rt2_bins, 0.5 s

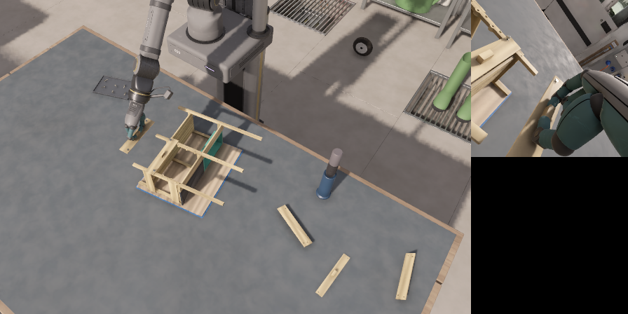R 561 134 146, 4 -3 -100, 98 18 4, 5, tips 15 27 91, 15 53 92, 5 38 53. Base. Camera 1033 854 1138, -48 -35 -81, -60 80 1

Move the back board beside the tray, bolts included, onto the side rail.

0 131 159 140 130 130 125 255 128 128 128 128 128 128 128 128 128 128 128 128
